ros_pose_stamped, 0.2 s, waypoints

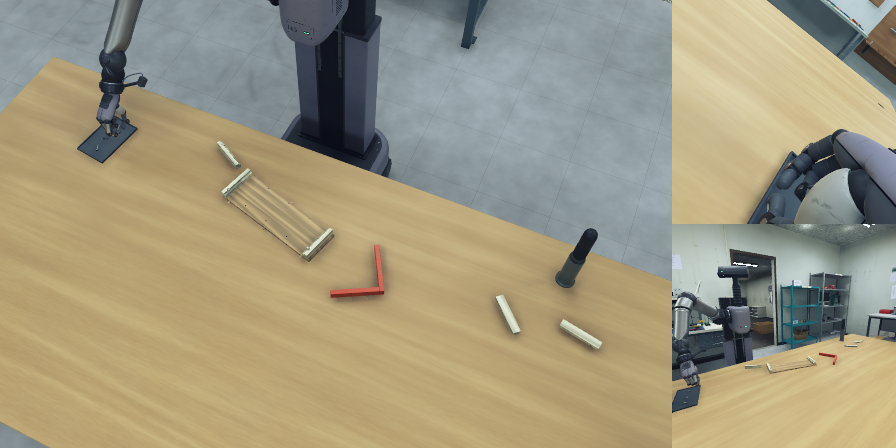R 541 -356 44, 2 23 -97, 100 -10 0, 1, tips 15 28 89, 16 48 90, 6 36 61, -9 33 53. Base. Camera 1410 733 1552, -48 -23 -85, -43 90 -1
pose: {position: {x: 0.5412, y: -0.3565, z: 0.0441}, orientation: {x: -0.737, y: -0.666, z: -0.085, w: 0.078}}
gripper: {position: 0.0014}
thumb: {thumb_x: 0.0147, thumb_y: 0.0281, thumb_z: 0.0893}
index: {index_x: 0.0156, index_y: 0.0477, index_z: 0.0901}
middle: {middle_x: 0.0055, middle_y: 0.0365, middle_z: 0.0606}
ring: {ring_x: -0.0085, ring_y: 0.0335, ring_z: 0.0534}
base: {forward: 0.0000, left: 0.0000, turn_left: 0.000}

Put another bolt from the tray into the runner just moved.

pose: {position: {x: 0.5599, y: -0.4210, z: 0.0256}, orientation: {x: -0.715, y: -0.685, z: -0.103, w: 0.097}}
gripper: {position: 0.0049}
thumb: {thumb_x: 0.0149, thumb_y: 0.0273, thumb_z: 0.0902}
index: {index_x: 0.0147, index_y: 0.0515, index_z: 0.0915}
middle: {middle_x: 0.0049, middle_y: 0.0366, middle_z: 0.0626}
ring: {ring_x: -0.0085, ring_y: 0.0336, ring_z: 0.0554}
base: {forward: 0.0000, left: -0.0007, turn_left: 0.000}
